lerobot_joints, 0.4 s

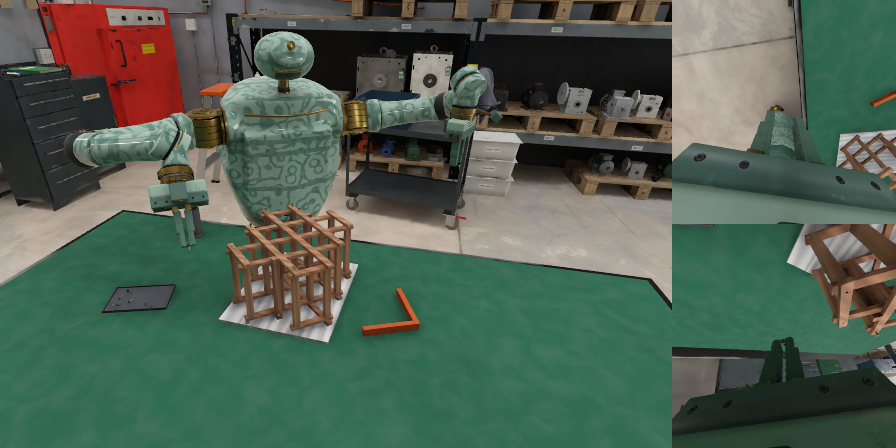R joints 101 72 -77 122 -139 89 24, 557 -331 217, 59 1 -80, -2 100 1, 6. L joints 124 76 -86 106 159 -145 124, 440 419 274, 0 0 -100, 56 -83 0, 26. Torso joints 218. Base. Camera 1311 -309 628, -82 33 -47, 37 93 2
{"right_j1.pos": 100.9, "right_j2.pos": 72.3, "right_j3.pos": -77.0, "right_j4.pos": 121.5, "right_j5.pos": -138.7, "right_j6.pos": 89.1, "right_j7.pos": 23.9, "right_grip.pos": 6, "left_j1.pos": 123.9, "left_j2.pos": 76.3, "left_j3.pos": -86.0, "left_j4.pos": 106.4, "left_j5.pos": 159.3, "left_j6.pos": -144.6, "left_j7.pos": 124.5, "left_grip.pos": 24, "t1.pos": 218.1, "forward.pos": 0.0, "left.pos": 0.0, "turn_left.pos": 0.0}

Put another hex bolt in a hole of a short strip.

{"right_j1.pos": 104.9, "right_j2.pos": 61.6, "right_j3.pos": -77.3, "right_j4.pos": 117.5, "right_j5.pos": -133.5, "right_j6.pos": 103.9, "right_j7.pos": 24.8, "right_grip.pos": 0, "left_j1.pos": 123.9, "left_j2.pos": 76.3, "left_j3.pos": -86.0, "left_j4.pos": 106.4, "left_j5.pos": 159.3, "left_j6.pos": -144.6, "left_j7.pos": 124.5, "left_grip.pos": 24, "t1.pos": 218.1, "forward.pos": 0.0, "left.pos": 0.0, "turn_left.pos": 0.0}
